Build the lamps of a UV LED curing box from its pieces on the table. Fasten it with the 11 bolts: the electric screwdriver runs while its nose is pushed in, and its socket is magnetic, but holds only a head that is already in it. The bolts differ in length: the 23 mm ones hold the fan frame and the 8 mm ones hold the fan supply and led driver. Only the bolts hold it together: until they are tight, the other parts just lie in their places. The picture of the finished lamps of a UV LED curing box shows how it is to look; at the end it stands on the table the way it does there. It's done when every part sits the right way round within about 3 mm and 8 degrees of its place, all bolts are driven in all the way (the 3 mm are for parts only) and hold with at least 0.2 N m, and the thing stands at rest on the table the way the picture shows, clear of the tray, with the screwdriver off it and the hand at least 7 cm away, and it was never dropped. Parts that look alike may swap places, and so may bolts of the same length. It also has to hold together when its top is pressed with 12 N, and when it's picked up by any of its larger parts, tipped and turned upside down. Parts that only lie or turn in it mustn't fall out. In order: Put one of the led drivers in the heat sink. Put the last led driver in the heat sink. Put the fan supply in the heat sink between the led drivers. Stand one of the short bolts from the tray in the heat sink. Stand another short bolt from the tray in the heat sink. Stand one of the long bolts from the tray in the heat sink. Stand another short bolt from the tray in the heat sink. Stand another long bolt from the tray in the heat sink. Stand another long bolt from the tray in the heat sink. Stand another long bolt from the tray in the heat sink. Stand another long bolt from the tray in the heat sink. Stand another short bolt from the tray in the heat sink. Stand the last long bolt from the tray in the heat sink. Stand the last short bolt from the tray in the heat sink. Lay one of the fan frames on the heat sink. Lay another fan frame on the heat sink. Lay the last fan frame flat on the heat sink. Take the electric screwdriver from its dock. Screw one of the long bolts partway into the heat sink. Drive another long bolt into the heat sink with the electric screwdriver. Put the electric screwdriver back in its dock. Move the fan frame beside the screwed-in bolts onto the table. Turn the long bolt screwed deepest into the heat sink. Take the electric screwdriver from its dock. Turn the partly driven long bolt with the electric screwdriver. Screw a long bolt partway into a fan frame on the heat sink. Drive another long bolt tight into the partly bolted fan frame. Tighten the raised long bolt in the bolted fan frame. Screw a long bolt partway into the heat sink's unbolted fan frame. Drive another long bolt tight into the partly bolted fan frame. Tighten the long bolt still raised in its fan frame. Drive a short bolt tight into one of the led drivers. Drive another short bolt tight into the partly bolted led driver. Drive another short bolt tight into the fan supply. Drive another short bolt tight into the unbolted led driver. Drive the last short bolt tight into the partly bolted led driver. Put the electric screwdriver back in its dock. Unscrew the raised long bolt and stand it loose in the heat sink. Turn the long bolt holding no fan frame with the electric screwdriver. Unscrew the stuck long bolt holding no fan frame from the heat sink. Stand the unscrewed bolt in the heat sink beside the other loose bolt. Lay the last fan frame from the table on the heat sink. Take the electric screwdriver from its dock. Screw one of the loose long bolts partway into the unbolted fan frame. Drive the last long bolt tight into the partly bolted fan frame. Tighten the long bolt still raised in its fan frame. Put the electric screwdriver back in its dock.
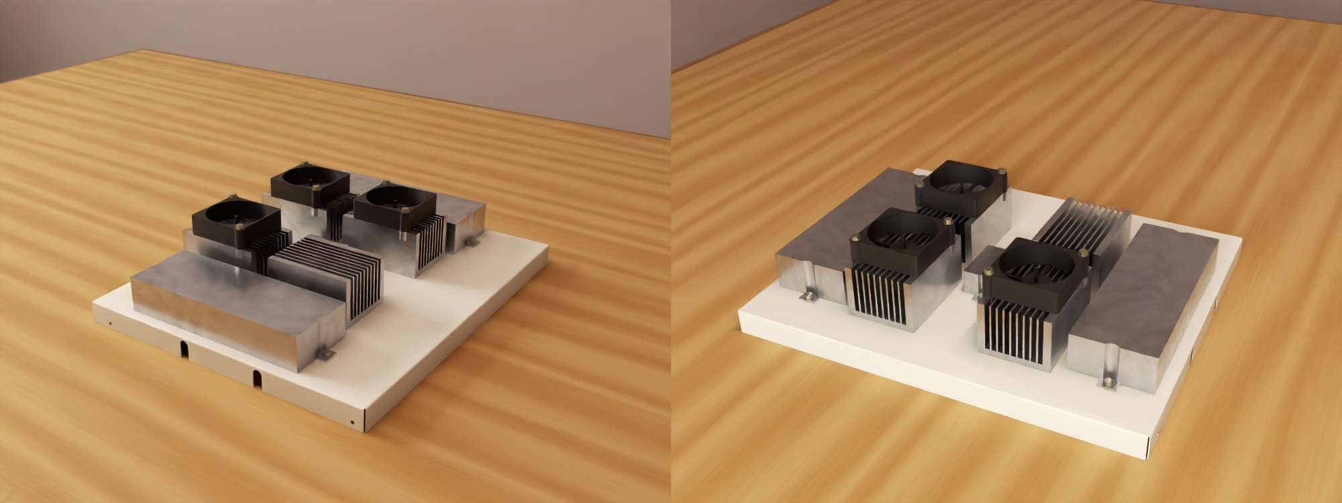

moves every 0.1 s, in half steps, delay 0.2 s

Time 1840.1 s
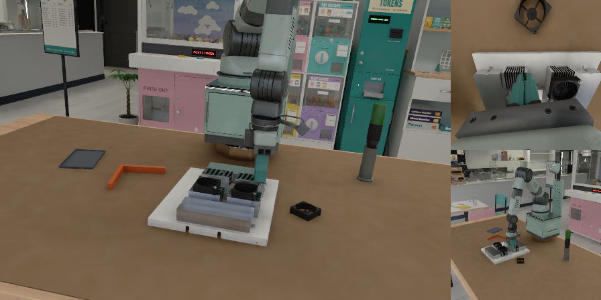C519 R526589457501600500498500400006e531453484

R500494500500490500500
R500494500500490500500
R498494501500490500500
R498494501500490500500
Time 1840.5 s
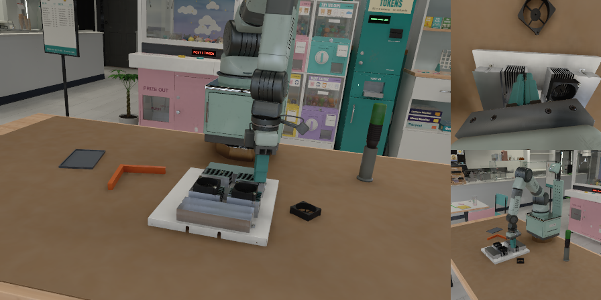C519 R526589457501600500505500400006e530453484

R500494500500490500500
R498494501500492500500
R498494501500492500500
R498494501500494500500
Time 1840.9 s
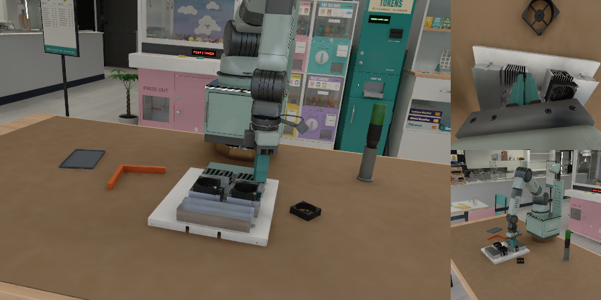C519 R526589457501600500511500401006e530453484

R500494500500496500500
hold
hold
hold
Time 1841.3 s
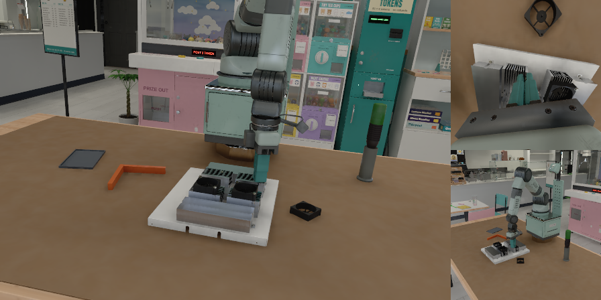C519 R526589457501600500515500401006e529453484

hold
hold
hold
hold
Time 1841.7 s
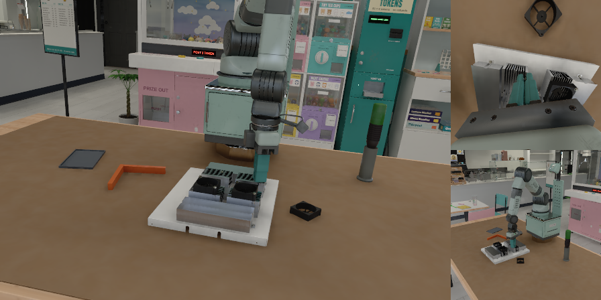C519 R526589457501600500515500401006e529453484

hold
hold
hold
R500494500500496500500
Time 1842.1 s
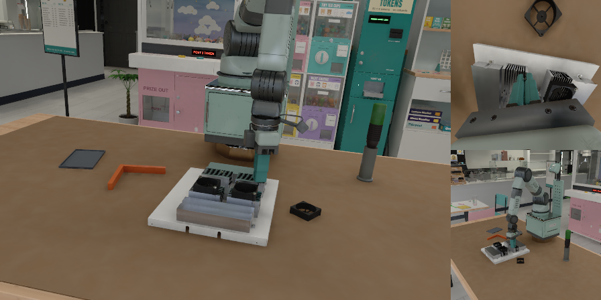C519 R526589457501600500515500401006e529453484

R500494500500490500500
R500494500500482500500
R500494500500474500500
R500492500500466500500
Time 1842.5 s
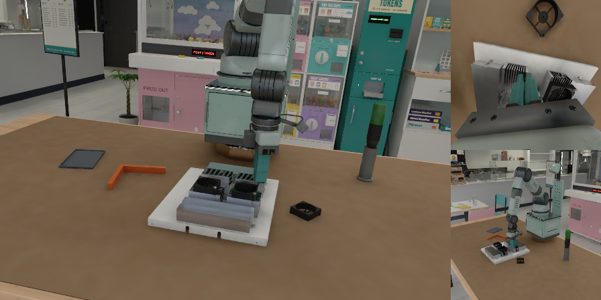C519 R526588457501600500521500402006e529453484

R500492500500460500500
R500492500500458500500
R500492500500460500500
R500492500500468500500
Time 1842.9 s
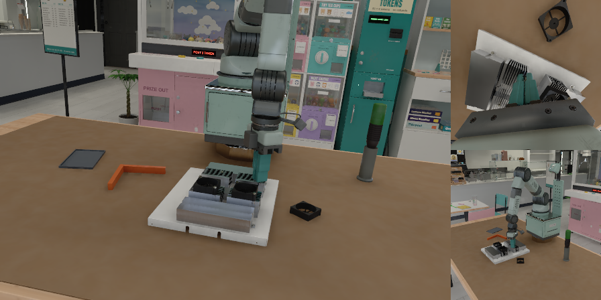C519 R526588456501600500546500411006e527453484

R500492500500476500500
R500494500500484500500
hold
hold
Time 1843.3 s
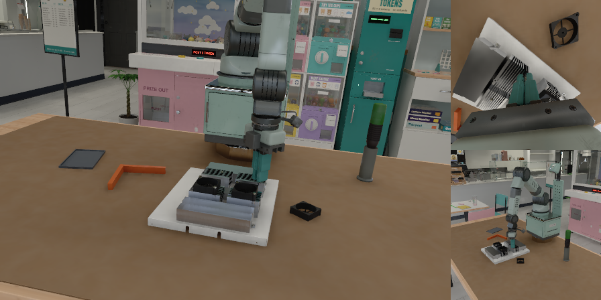C519 R526588456501600500562500421006e526452484

hold
hold
hold
hold
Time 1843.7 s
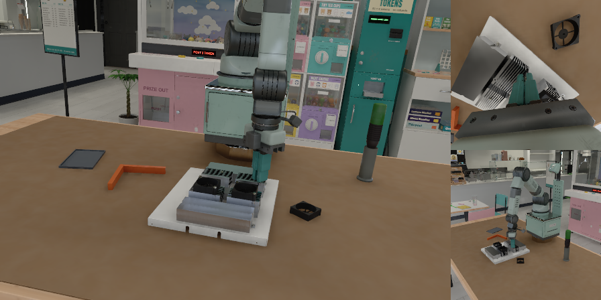C519 R526588456501600500562500422006e526452484

hold
hold
hold
hold
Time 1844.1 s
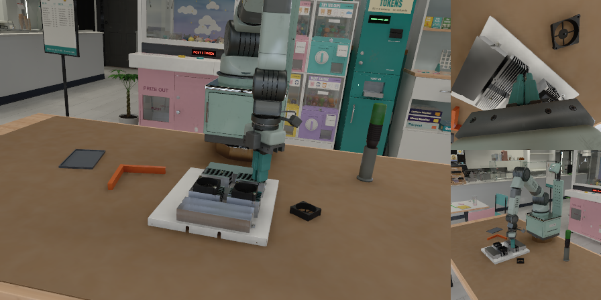C519 R526588456501600500562500422006e526452484

hold
R500498500
R500498500500500500515
R500500500500500500507
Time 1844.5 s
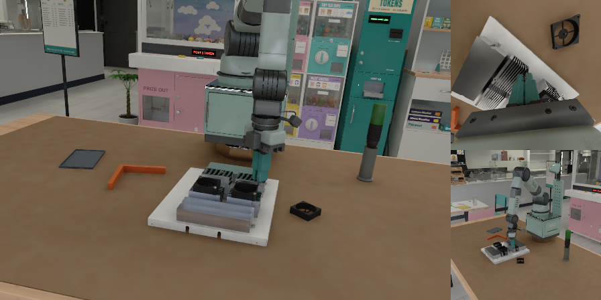C519 R526588456501600500562500422006e526452484

hold
hold
hold
hold
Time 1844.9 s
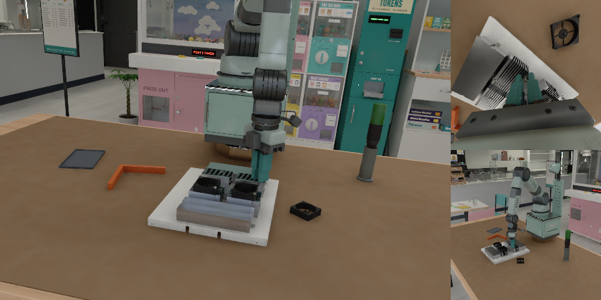C519 R526588456501600500562500422013e526452484

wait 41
R500498500500508500500
R498498501500520500500
R498496501500534500500
R500496500500546500500
R503496501500562500500
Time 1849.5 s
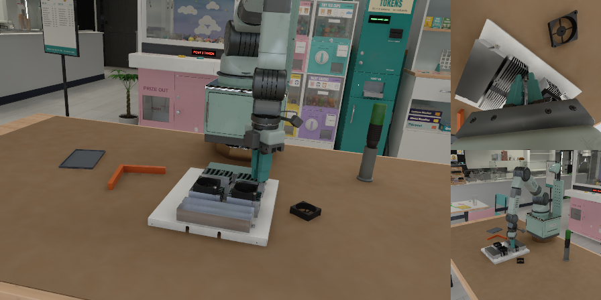C519 R526588457501600500551500414013e526452484

R501496502500574500500
R501494502500570500500
R500494500500562500500e513498505
R499496498500546500500
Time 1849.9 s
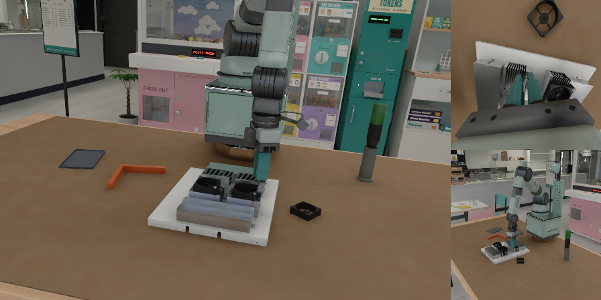C519 R526587457501600500506500400013e531452486

R499496498500534500500
R502498499500520500500
hold
hold
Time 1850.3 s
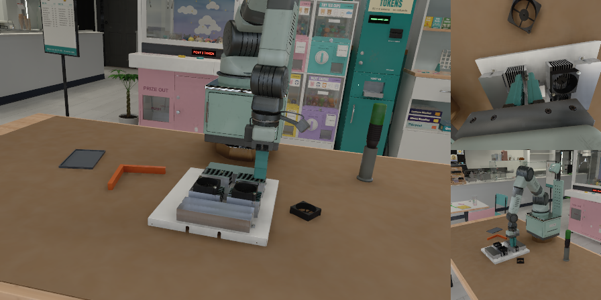C519 R526586457501600500480500402013e532451486

hold
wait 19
R498500501500496500500
R498500501500494500500
R498500501500490500500
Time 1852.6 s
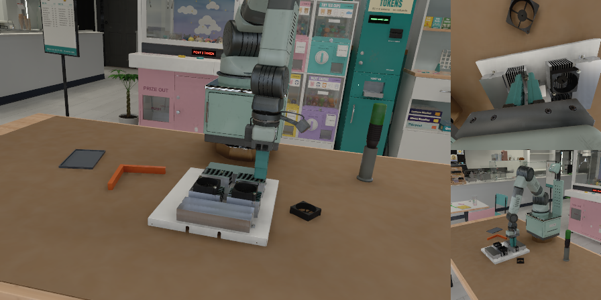C519 R526586457501600500480500402013e532451486

R500500500500490500500
R500502500500492500500
R502502499500494500500
hold
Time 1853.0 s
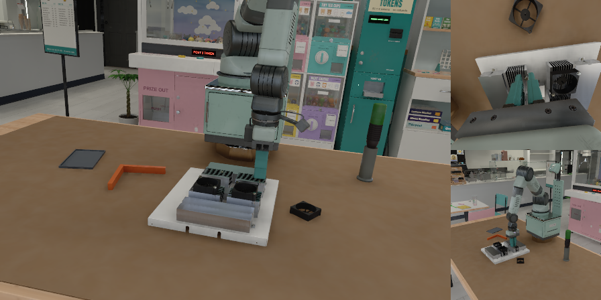C519 R526586457501600500486500401013e532451486

hold
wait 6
R500500500500500500487
hold
hold
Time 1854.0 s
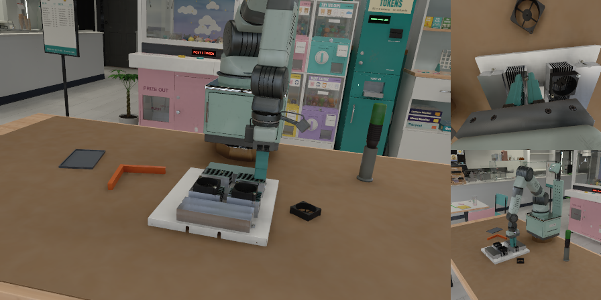C519 R526586457501600500488500401013e532452486

hold
hold
hold
hold
